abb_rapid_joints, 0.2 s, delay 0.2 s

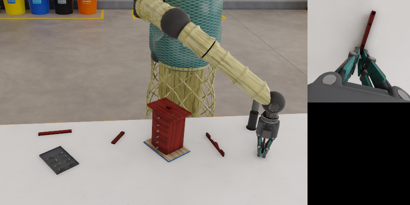R joints 98 -14 53 74 112 56 97, 687 321 21, 0 1 -100, 32 95 1, 8. Torso joints 668. Base. Camera 1823 -93 854, -87 -4 -49, -6 100 3
MoveAbsJ [98.4,-13.6,53.3,73.7,112.0,56.1,96.6], vmax, fine, tool0;
g_MoveTo 7.5;
Set_torso [667.9];
Set_base [0.0,0.0,0.0];

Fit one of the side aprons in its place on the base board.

MoveAbsJ [100.3,-13.1,53.5,75.1,113.1,55.9,96.6], vmax, fine, tool0;
g_MoveTo 0.1;
Set_base [-0.1,0.0,0.0];
